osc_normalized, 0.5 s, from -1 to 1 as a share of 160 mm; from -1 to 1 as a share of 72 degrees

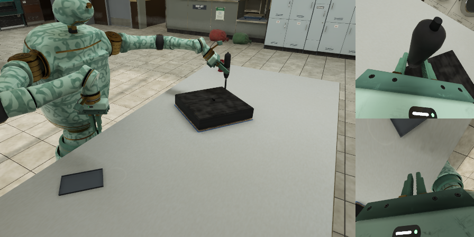R 399 -200 888, 0 0 -100, -87 -50 0, 9. L 662 546 946, 72 27 -64, 35 -94 0, 35. Base. Camera 1084 -761 1407, -43 75 -50, 87 49 0

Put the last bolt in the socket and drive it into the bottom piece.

[0.000, 0.000, 0.000, 0.000, 0.000, 0.000, 0.82, -0.002, 0.001, -0.009, 0.000, 0.000, 0.000, 0.53, 0.000, 0.000, 0.000]
